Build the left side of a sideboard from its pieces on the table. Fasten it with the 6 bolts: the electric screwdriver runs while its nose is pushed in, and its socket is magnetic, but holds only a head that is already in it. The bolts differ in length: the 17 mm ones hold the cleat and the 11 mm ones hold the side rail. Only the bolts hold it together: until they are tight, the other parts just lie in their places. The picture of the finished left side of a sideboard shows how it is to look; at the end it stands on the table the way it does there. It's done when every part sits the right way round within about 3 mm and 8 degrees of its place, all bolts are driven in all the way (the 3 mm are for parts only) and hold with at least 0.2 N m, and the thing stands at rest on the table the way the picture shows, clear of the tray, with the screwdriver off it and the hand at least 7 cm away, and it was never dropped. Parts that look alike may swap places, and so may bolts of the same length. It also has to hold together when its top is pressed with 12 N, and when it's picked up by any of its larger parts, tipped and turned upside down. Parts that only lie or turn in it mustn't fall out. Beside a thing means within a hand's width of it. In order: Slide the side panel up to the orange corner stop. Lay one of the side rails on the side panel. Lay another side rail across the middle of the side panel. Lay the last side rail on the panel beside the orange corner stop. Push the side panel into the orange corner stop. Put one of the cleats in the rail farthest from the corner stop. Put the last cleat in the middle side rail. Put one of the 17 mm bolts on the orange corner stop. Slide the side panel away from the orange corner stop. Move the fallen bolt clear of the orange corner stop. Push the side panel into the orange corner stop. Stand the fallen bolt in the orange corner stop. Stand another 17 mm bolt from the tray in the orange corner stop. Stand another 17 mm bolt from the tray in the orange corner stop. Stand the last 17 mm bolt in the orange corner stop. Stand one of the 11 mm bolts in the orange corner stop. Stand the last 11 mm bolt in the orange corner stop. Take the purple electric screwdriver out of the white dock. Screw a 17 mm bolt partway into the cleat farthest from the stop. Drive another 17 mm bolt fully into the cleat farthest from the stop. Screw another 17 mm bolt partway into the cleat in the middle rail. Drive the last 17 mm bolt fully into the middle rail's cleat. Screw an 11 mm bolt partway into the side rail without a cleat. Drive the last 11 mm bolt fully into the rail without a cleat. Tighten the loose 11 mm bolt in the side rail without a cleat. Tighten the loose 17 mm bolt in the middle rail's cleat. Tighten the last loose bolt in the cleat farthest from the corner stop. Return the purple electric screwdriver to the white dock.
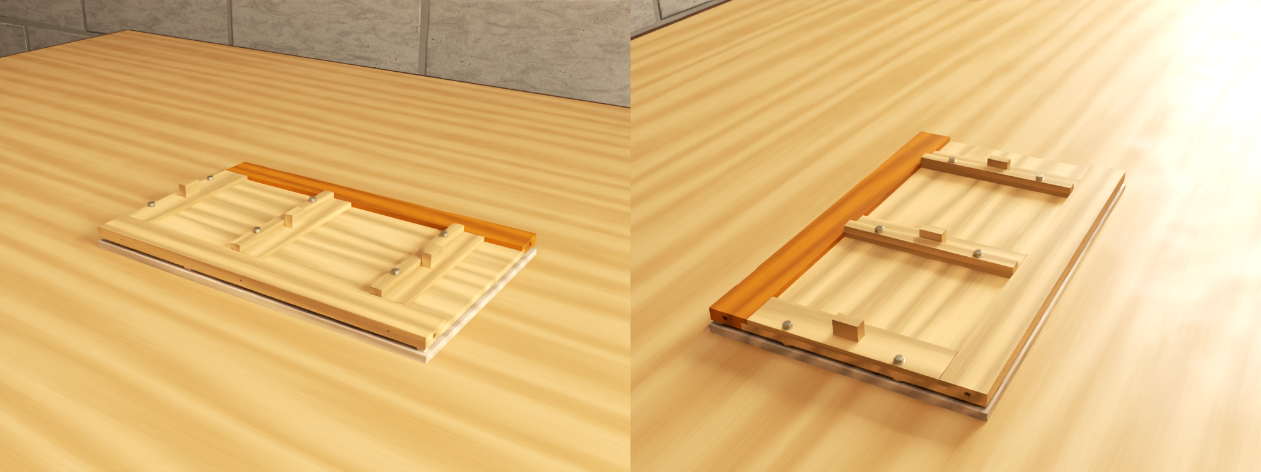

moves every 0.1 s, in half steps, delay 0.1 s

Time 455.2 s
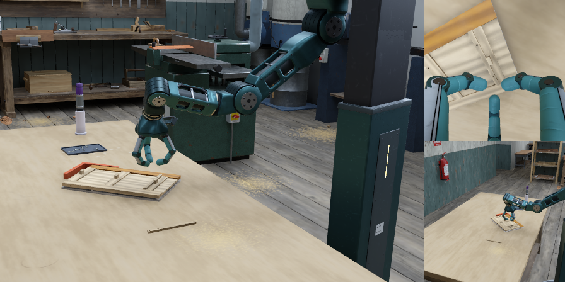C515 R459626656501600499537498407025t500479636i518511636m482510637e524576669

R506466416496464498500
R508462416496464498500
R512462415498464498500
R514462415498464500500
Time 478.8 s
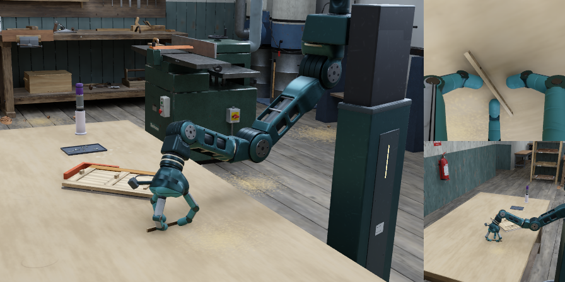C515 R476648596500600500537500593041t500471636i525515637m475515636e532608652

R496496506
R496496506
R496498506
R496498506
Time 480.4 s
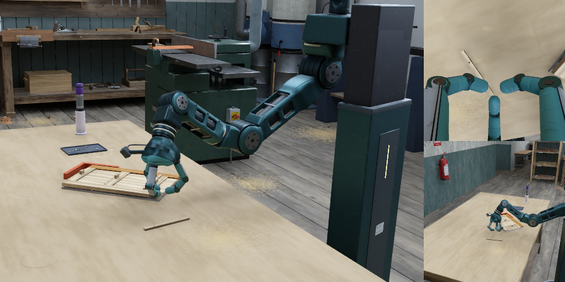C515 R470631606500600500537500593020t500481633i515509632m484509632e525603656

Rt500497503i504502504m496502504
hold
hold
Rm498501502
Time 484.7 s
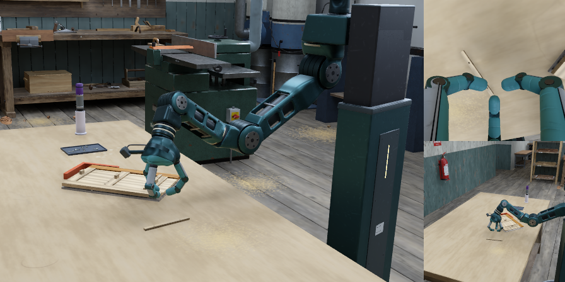C515 R470632606500600500537500593026t500479636i518511636m481511637e525602656

R504546456
R504554450500504502500t500501500
R504554452
R502548464
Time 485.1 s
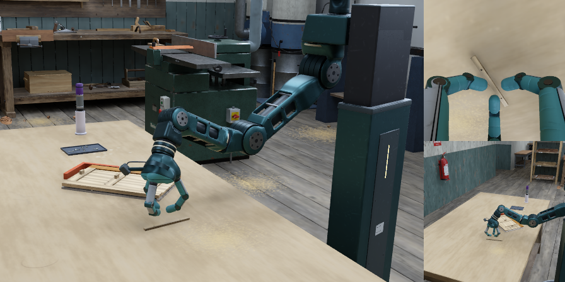C515 R471642596500600500539500592025t500479636i518510637m482510637e527602652

R503538482
R502526494i498499499m502499499
R500514500t500503498i495497497m504497497
R500504500t500504498i493496496m506496496
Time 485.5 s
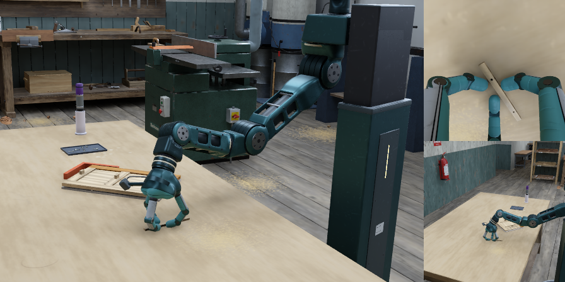C515 R471649593500600500539500592023t500480636i517510636m483510636e528601650

R500502500500502500500i495497497
R500500500t500499502i503502502m498501502
R500500500500500500500m496502503
Rt500503502i502501503m497502503
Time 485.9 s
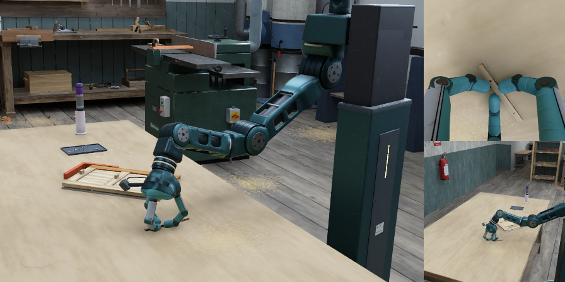C515 R471649593500600500540500592016t500483635i514508635m486508635e529602650

Rt500504501i501501501
Rt500505501
Rt500505500
Rt500504500
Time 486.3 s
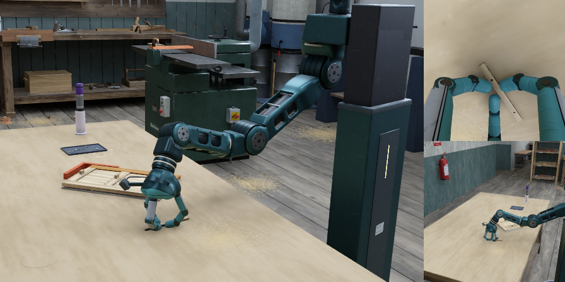C515 R471649593500600500540500592016t500487636i516509636m484509636e528602650

Rt500504500
Rt500504500
Rt500504500
Rt500499500m501500500
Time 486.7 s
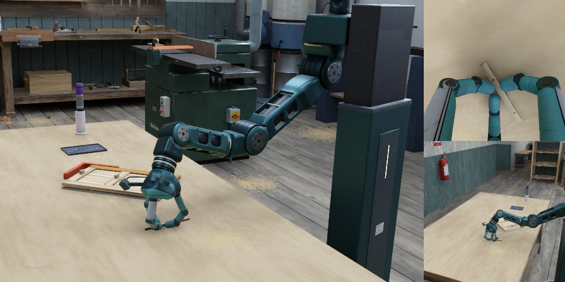C515 R471649593500600500540500592014t500492636i516509636m484509636e528602650

Rt500501498i497498498m503498498
Rt500502497i494497496m506497496
Rt500503497i494496496
Rt500503498i494497497
hold
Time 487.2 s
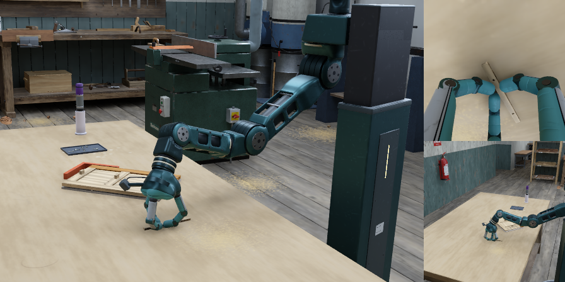C515 R471649593500600500540500592009t500492635i515509635m489507633e528602650

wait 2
Rt500502499i497498499
Rt500500499i499500500
Rt500499500i501500500m499501500
Rt500498500i502501500m498501500
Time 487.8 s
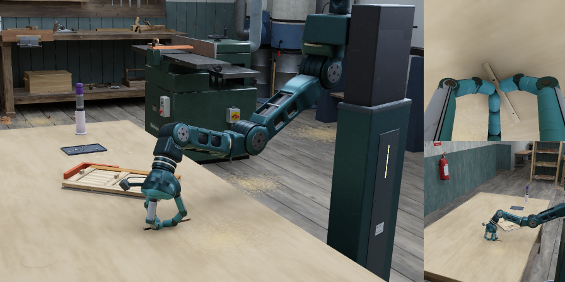C515 R471649593500600500540500592009t500491635i515509635m490506632e528602650

Rt500498500
Rm501500500
Rt500495500i505503500m498501500
Rt500494501i505503501
Rt500494501i505503501
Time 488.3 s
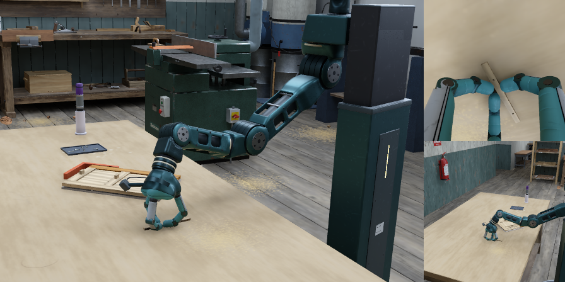C515 R471649593500600500540500592012t500489635i517510635m489507632e528602650

Ri504502501
hold
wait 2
R500502500t500500501
Rt500503502i498499502m500500504
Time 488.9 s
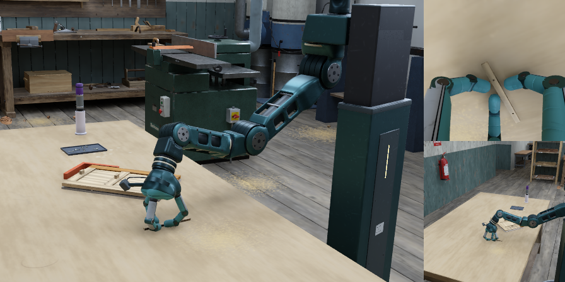C515 R471649593500600500540500592021t500484635i522513635m487508632e528602650

R500504500t500503501i497498501
Rt500503501m501499503
R502506502t500504500i496498500m503498501
Ri496498500m504498500
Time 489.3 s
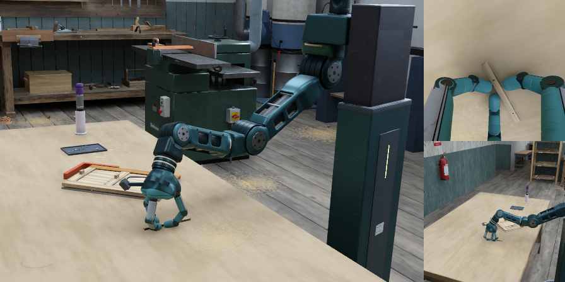C515 R471649593499600500540500592017t500487636i520511636m487508636e528602650

Rt500504500i496498500m504498500
Rt500504500i496498500m504498500
Ri496498501m504498501
Rt500499501i500500501m504498501
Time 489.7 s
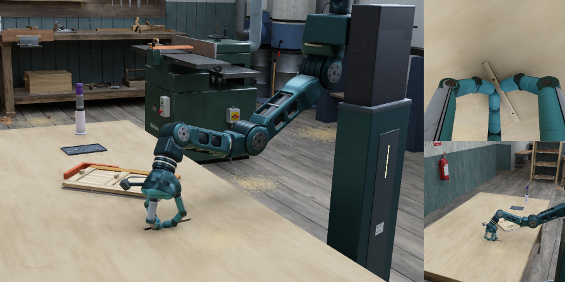C515 R471649593499600500540500592008t500492636i516509636m491505636e529602650

Rm504498500
Rt500500499i499500500m503499500
Rt500503499i496498498m503498498
Rt500505497i494496496m505497496
Rt500505497i493496496m506497495
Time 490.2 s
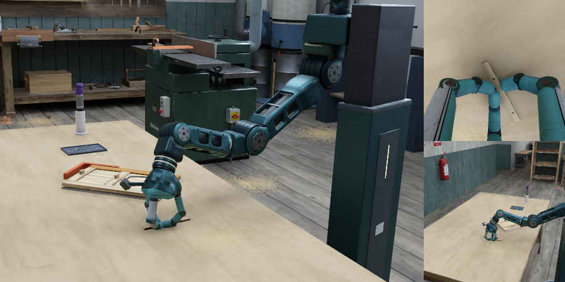C515 R471649593500600500540500592007t500492636i516509636m492504637e529602650

Rt500503498i495497497m504498497
Ri494497497m505497497
Rt500501499i497498499m502499499
Rt500499500i500500501m500500501
Ri501500500m499501500
Rt500498500i502501500m498501500
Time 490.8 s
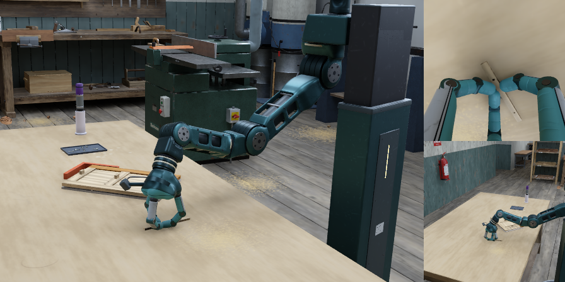C515 R471649593499600500540500592006t500492636i516509636m493504636e529602650

Rt500498500i503501500m497502500
Rt500496501i503502501m496502501
Rt500495501i505503501m495503501
Rt500495501m495503501
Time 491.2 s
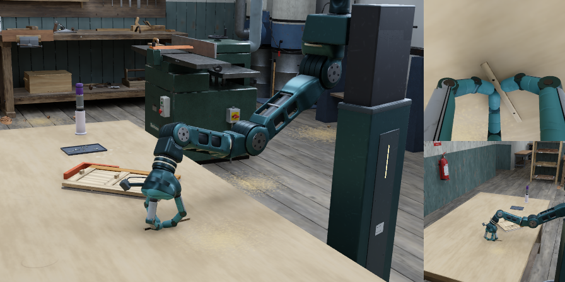C515 R471649593500600500540500592010t500490635i517510635m491505635e529602650

Rt500495501i505503501
hold
Rt500490502i507504502m492505502
Rt500489502m491505502
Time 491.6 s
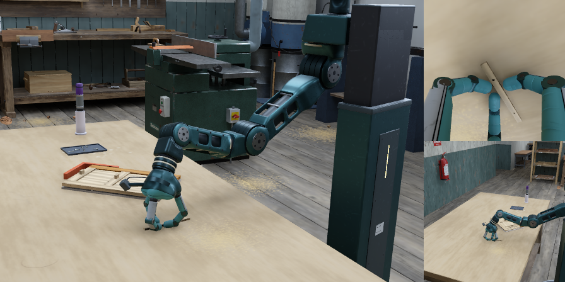C515 R471649593500600500540500592019t500486635i521512635m487507635e529602650

Rt500490501i506504502m491505502
Rt500496501i501501501m496502501
Rt500502501i497498501m501500501
Rm502499501
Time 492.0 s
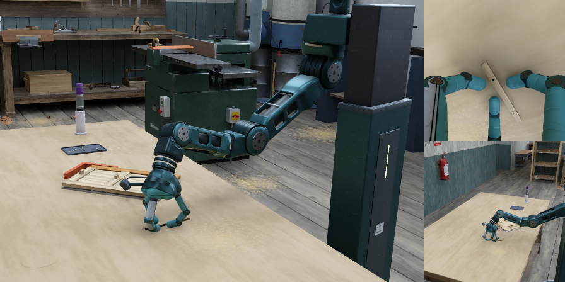C515 R471649593499600500540500592033t500476636i525514636m481511636e529602650

R500508500t500505500i496498500m504498500
Rt500504500i496497500m504498500
Ri496497500m504498500
Rt500503500i496498500m504498500
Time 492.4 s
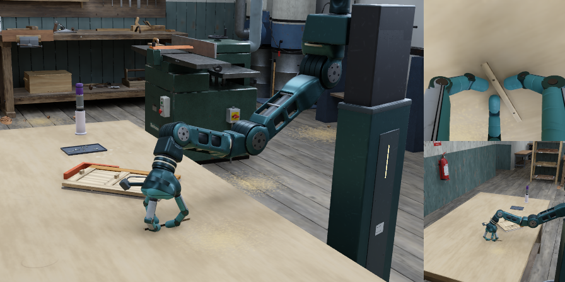C515 R471649593499600500540500592024t500481636i521512636m484509636e528602650

Ri496498500m504498500
R502508502t500503500i496498500m504498500
Rt500503501i496498501m504498501
Rt500503501i496498501m504498501
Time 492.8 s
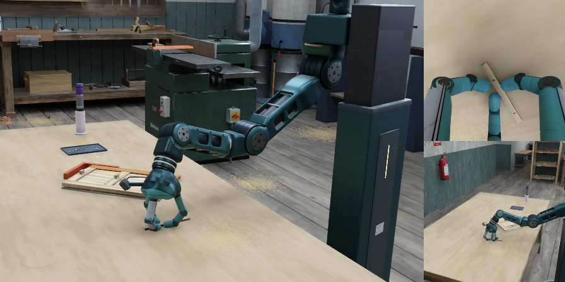C515 R471649593499600500540500592016t500484636i517510636m488507636e529602650

Rt500504501i496498501m504498501
Rt500504500i496497500m504498500
Rt500505500i500500499m505497500
Rt500505500
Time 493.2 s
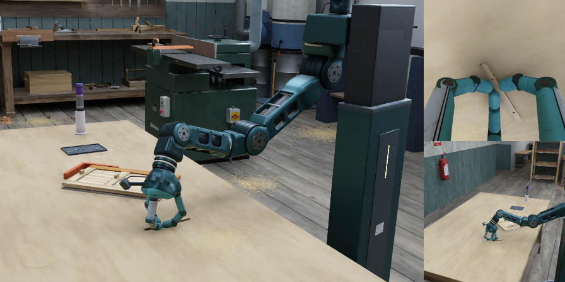C515 R471649593499600500540500592009t500489637i515508637m490506637e529602650

Rt500505500
Rt500501500m501500500
Rt500501498i496498498m503498497
Rt500502497i494496497m505497496
Rt500503497
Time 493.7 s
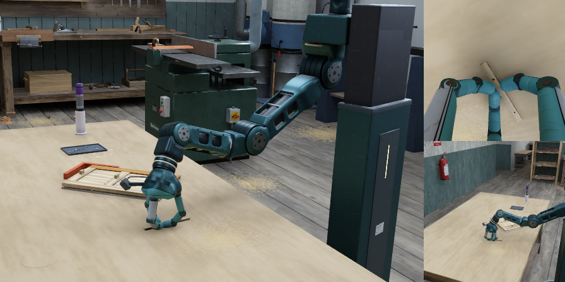C515 R471649593500600500540500592007t500492636i516509636m492504636e529602650

hold
R498506500i493496496m506497496
R498504502
R498498502i493496497
R498490500
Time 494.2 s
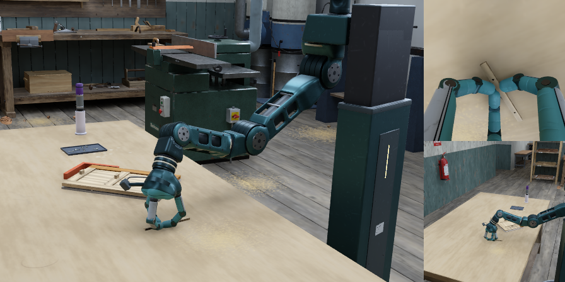C515 R471649593500600500540500592006t500492636i515509636m492504636e529602650

R500478500
R502460500t500504497
R502446500
R500440500
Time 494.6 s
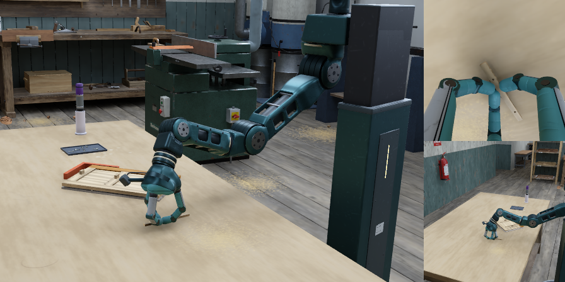C515 R471645593500600500540500592006t500492636i515509636m492504636e528601650

R498444500
R498454500
R500470500
hold
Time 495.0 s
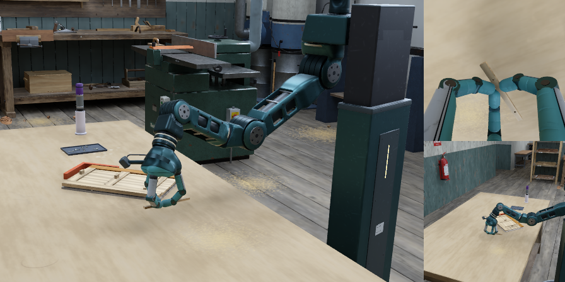C515 R471633593500600500540500592006t500492636i515509636m492504636e526597648

R502496500
hold
R500500500
hold
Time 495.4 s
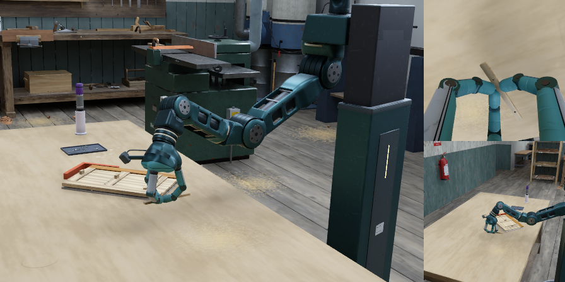C515 R471631593500600500540500592006t500492636i515509636m492504636e526596648

B500500502
R506500492500498500500 B500500511
R517500477500494500500 B500500527
R534500456500490500500 B500500543
R545500444500488500500 B500500556
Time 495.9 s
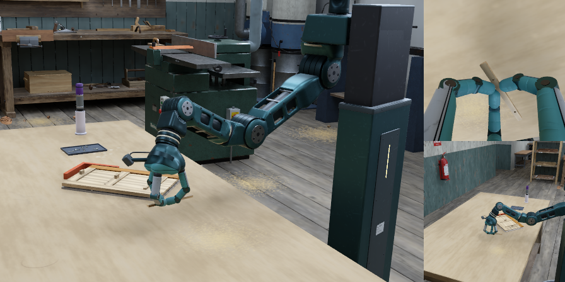C515 R475631587500600500535500594006t500492636i515509636m492504636e528596645

R547500446500488500500 B500500566
R542498458500490502500m506496495 B500500572
R535498474500492502500 B500500574
R521500487500494500500 B500500572
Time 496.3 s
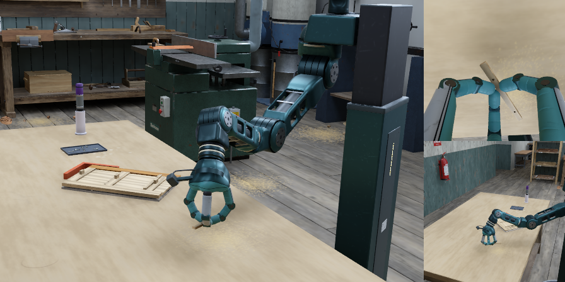C515 R505631557500600500509500600006t500492636i515509636m492504636e541593627

R506500498 B500500567
R490500506500502500500 B500500558
R473498513498506500500 B500500546
R455500522498510498500 B500500532
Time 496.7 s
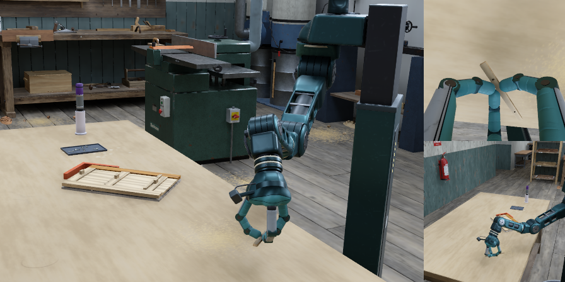C515 R534631540499600500488500599006t500492636i515509636m492504636e554593616

R441500529500512498500 B500500516
R435500531500512500500 B506500504
R441500529500512500500 B518500499
R455500522500508500500 B530500499
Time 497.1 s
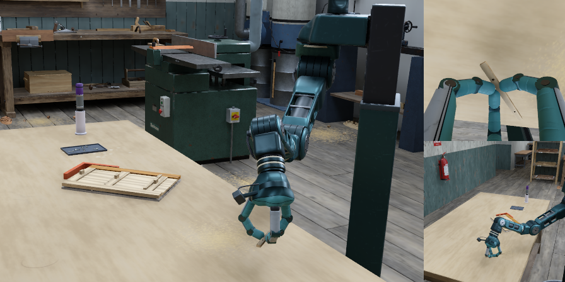C515 R532631541500600500489500599006t500492636i515509636m492504636e552595617

R473500513 B532500500
R486500507500502500500 B522500500
R500500502 B509500495
R494498506502504502500 B500500481
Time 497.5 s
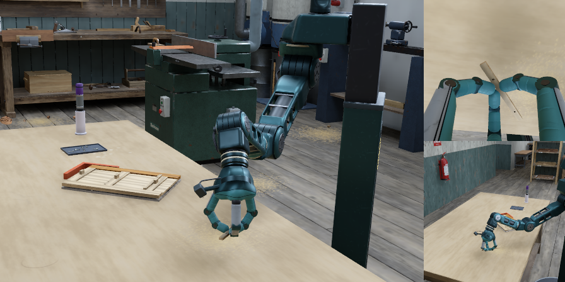C515 R513632548500600499494501600006t500492636i515509636m492504636e538596622

R471498519502508502500 B498500463
R442500535500512500500 B499500451
R442502539498512498500 B501500452
R473500519 B501500463
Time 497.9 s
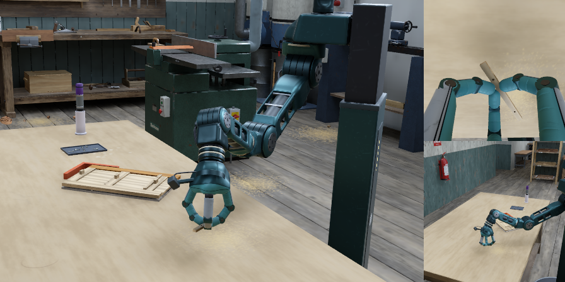C515 R496631559499600501508500600006t500492636i515509636m492504636e530597629

R517498487500496500500 B500500483
R548498462502490500500
R554500455502488500500
R538500468500490502500
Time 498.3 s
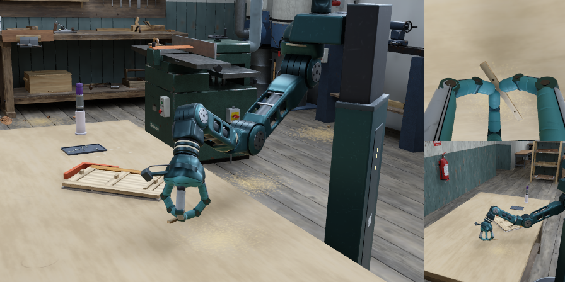C515 R488631565500600500514500599006t500492636i515509636m492504636e526597633

R517500487
hold
hold
hold
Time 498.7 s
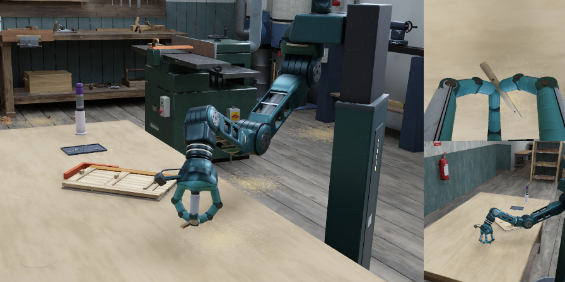C515 R494631561499600500509500600006t500492636i515509636m492504636e529596631

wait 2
Ri493497496
hold
R498500502
R488500505502496504500
